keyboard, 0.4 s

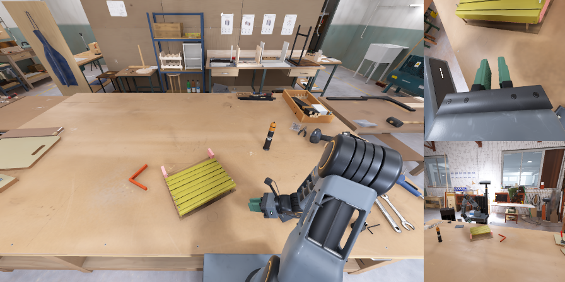R 178 647 332, -83 51 25, 44 29 85, 17. Base. Camera 1507, 0 65 76, 100 0 0

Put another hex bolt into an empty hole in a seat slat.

> d75 f23 s4 i10 e24 l2
